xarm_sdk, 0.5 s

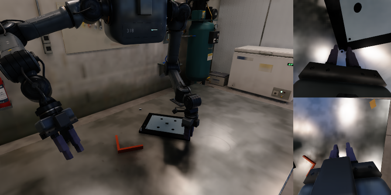R 487 -420 262, 47 28 -84, 52 -86 0, 26. L 336 146 32, -1 0 -100, -41 91 0, 28. Base. Camera 939 -398 608, -82 40 -40, 44 90 -1
right.set_servo_cartesian([486.6, -419.8, 261.9, -179.9, -33.3, 31.0])
right.set_gripper_position(235)
left.set_servo_cartesian([336.4, 145.8, 32.4, -180.0, -0.4, -156.1])
left.set_gripper_position(253)
base.move(0.0, 0.0, 0.0)

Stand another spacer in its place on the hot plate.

right.set_servo_cartesian([486.6, -419.8, 262.0, -179.9, -33.3, 31.0])
left.set_servo_cartesian([335.8, 146.2, 46.0, -180.0, -0.4, -156.0])
left.set_gripper_position(234)
